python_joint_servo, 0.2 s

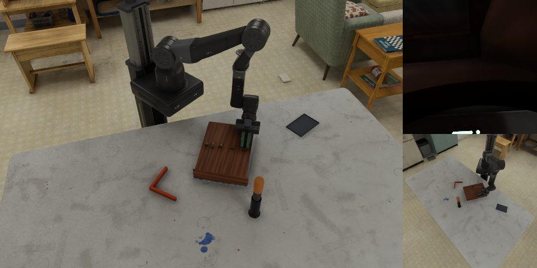R joints -23 76 105 -99 70 1, 545 -7 80, 49 -80 -34, 85 52 0, 13. Torso joints 543. Base. Camera 1118 -838 1172, -50 49 -71, 72 69 -3
arm.servo_j([-0.407, 1.323, 1.837, -1.722, 1.224, 0.021])
arm.gripper.move(0.013)
torso.move(0.543)
base.move(0.000, 0.000, 0.000)

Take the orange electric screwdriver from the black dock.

arm.servo_j([-0.411, 1.315, 1.842, -1.716, 1.223, 0.017])
